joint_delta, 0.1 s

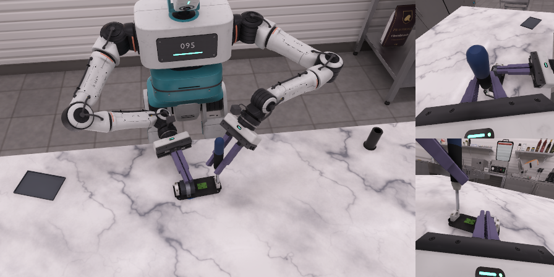R joints 70 29 -124 124 -29 -89 -67, 472 -52 816, 94 25 -21, 26 -97 0, 4. L joints 78 49 -81 115 79 -47 6, 497 34 901, 35 -63 -69, -87 -49 0, 30. Torso joints 281. Base. Camera 1164 -101 1821, -65 11 -76, 16 99 0

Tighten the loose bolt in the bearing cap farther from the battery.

R500501500500508505500503 L496499496497492501499470 B500500500
